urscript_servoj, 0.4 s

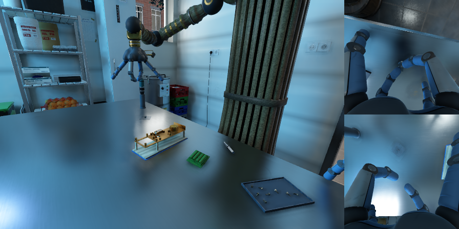R joints 71 67 -98 118 66 -94 5, 560 -334 239, 0 0 -100, 73 68 0, 30, tips 0 -25 163, 146 0 158, 0 24 163, -146 0 158. L joints 90 82 -137 104 66 -48 -7, 390 583 25, 0 0 -100, -83 56 0, 13, tips 0 16 164, 116 0 177, 0 -16 164, -117 0 176. Torso joints 472. Base. Camera 945 519 345, -57 -76 -32, -80 60 1
servoj([1.2448, 1.1730, -1.7119, 2.0630, 1.1556, -1.6359, 0.0851]) # right
rq_move(216) # right
set_thumb([0.000, -0.025, 0.163]) # right
set_index([0.146, 0.000, 0.158]) # right
set_middle([0.000, 0.024, 0.163]) # right
set_ring([-0.146, 0.000, 0.158]) # right
servoj([1.5756, 1.4352, -2.3907, 1.8109, 1.1470, -0.8334, -0.1289]) # left
rq_move(238) # left
set_thumb([0.000, 0.016, 0.164]) # left
set_index([0.116, 0.000, 0.177]) # left
set_middle([0.000, -0.016, 0.164]) # left
set_ring([-0.117, 0.000, 0.176]) # left
set_torso([0.472])
set_base([0.000, 0.000, 0.0000])

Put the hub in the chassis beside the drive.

servoj([1.2451, 1.1707, -1.7160, 2.0600, 1.1517, -1.6326, 0.0834]) # right
set_index([0.145, 0.000, 0.158]) # right
set_middle([0.000, 0.025, 0.163]) # right
set_ring([-0.145, 0.000, 0.158]) # right
servoj([1.5597, 1.4955, -2.3375, 1.9368, 1.1591, -0.9000, -0.0383]) # left
rq_move(255) # left
set_thumb([0.000, 0.009, 0.158]) # left
set_middle([0.000, -0.005, 0.157]) # left
set_ring([-0.116, 0.000, 0.177]) # left
set_torso([0.474])
set_base([0.000, 0.000, -0.0004])
